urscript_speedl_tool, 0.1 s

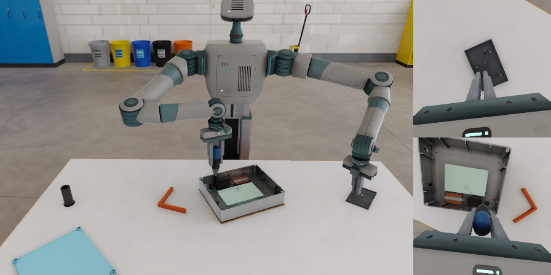R 36 732 1184, 0 100 0, -92 0 -38, 37. L 670 857 1129, 17 98 12, 59 0 -81, 8. Base. Camera 896, 0 46 89, 100 1 0

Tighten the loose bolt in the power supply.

speedl(in_tool([-0.003, 0.002, 0.010, 0.00, 0.00, 0.00]), a=5) # right
rq_move(255) # right
speedl(in_tool([0.000, 0.000, 0.000, 0.00, 0.00, 0.00]), a=5) # left
rq_move(237) # left
set_base([0.000, 0.000, 0.00])
